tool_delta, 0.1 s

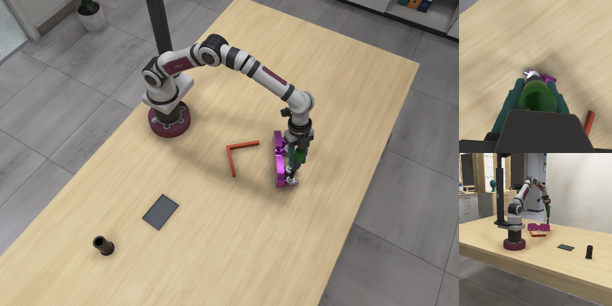R 221 979 529, 9 96 -25, -94 1 -33, 32. Camera 1158, 0 87 50, 100 0 0

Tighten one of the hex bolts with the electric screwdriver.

R499500502500500500468
